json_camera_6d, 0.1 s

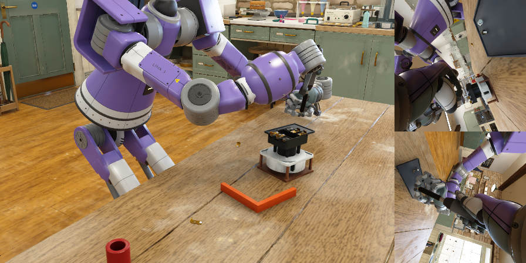R 382 -175 1180, 82 18 54, -45 -37 81, 0, tips 64 97 79, 21 36 80, 6 31 70, -11 30 66. L 324 -50 1225, -3 52 -85, 99 10 2, 0, tips 18 -41 105, 19 -54 107, 7 -45 63, -10 -43 56. Base. Camera 1254, 0 -93 -36
{"right": {"position": [0.382, -0.175, 1.180], "rotation": [-0.349, 0.910, 0.225, -0.452, -0.373, 0.810], "gripper": 0.000, "thumb": [0.064, 0.097, 0.079], "index": [0.021, 0.036, 0.080], "middle": [0.006, 0.031, 0.070], "ring": [-0.011, 0.030, 0.066]}, "left": {"position": [0.324, -0.050, 1.225], "rotation": [-0.099, 0.849, 0.519, 0.994, 0.103, 0.022], "gripper": 0.000, "thumb": [0.018, -0.041, 0.105], "index": [0.019, -0.054, 0.107], "middle": [0.007, -0.045, 0.063], "ring": [-0.010, -0.043, 0.056]}, "base": [0.000, 0.000, 0.000]}

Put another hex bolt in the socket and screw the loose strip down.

{"right": {"position": [0.382, -0.175, 1.180], "rotation": [-0.352, 0.909, 0.223, -0.452, -0.374, 0.810], "gripper": 0.000, "thumb": [0.064, 0.096, 0.080], "index": [0.021, 0.035, 0.077], "middle": [0.005, 0.032, 0.066], "ring": [-0.011, 0.032, 0.062]}, "left": {"position": [0.324, -0.051, 1.224], "rotation": [-0.100, 0.868, 0.486, 0.995, 0.101, 0.024], "gripper": 0.000, "thumb": [0.021, -0.059, 0.093], "index": [0.023, -0.038, 0.095], "middle": [0.007, -0.045, 0.063], "ring": [-0.010, -0.043, 0.056]}, "base": [0.000, 0.000, 0.000]}
